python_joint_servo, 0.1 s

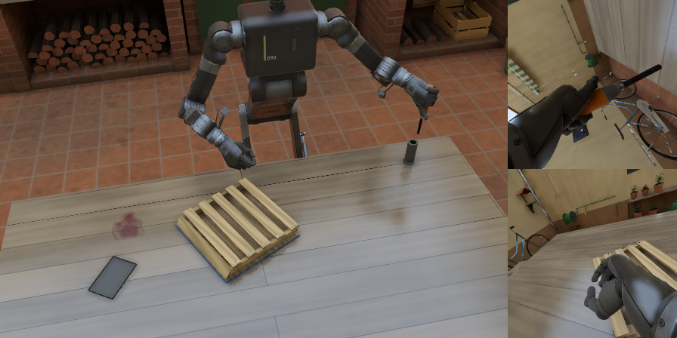R joints 6 28 3 113 67 -65 31, 443 -174 183, 2 82 -58, 100 -2 0, 2, tips 18 35 106, 18 60 108, 6 43 74, -10 40 66, -22 39 59. L joints 5 43 8 131 -9 -86 -32, 404 515 300, 12 94 -32, -99 15 6, 0, tips 65 -96 79, 21 -30 71, 6 -28 60, -11 -27 53, -27 -33 62. Torso joints 326. Base. Camera 1798 -370 1415, -72 10 -68, 17 98 -4
right.servo_j([0.109, 0.486, 0.052, 1.979, 1.172, -1.135, 0.540])
right.gripper.move(0.002)
right.move_thumb(0.018, 0.035, 0.106)
right.move_index(0.018, 0.060, 0.108)
right.move_middle(0.006, 0.043, 0.074)
right.move_ring(-0.010, 0.040, 0.066)
right.move_little(-0.022, 0.039, 0.059)
left.servo_j([0.090, 0.759, 0.136, 2.281, -0.153, -1.502, -0.556])
left.gripper.move(0.000)
left.move_thumb(0.065, -0.096, 0.079)
left.move_index(0.021, -0.030, 0.071)
left.move_middle(0.006, -0.028, 0.060)
left.move_ring(-0.011, -0.027, 0.053)
left.move_little(-0.027, -0.033, 0.062)
torso.move(0.326)
base.move(0.000, 0.000, 0.000)

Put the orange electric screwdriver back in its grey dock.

right.servo_j([0.110, 0.488, 0.053, 1.976, 1.177, -1.135, 0.536])
right.move_thumb(0.017, 0.035, 0.106)
right.move_index(0.019, 0.059, 0.108)
right.move_middle(0.006, 0.044, 0.074)
right.move_ring(-0.010, 0.040, 0.065)
right.move_little(-0.021, 0.040, 0.059)
left.servo_j([0.097, 0.758, 0.132, 2.283, -0.152, -1.510, -0.557])
left.move_thumb(0.064, -0.095, 0.080)
left.move_index(0.022, -0.029, 0.067)
left.move_middle(0.006, -0.031, 0.059)
left.move_ring(-0.011, -0.028, 0.051)
left.move_little(-0.027, -0.034, 0.059)
base.move(-0.008, 0.015, 0.000)
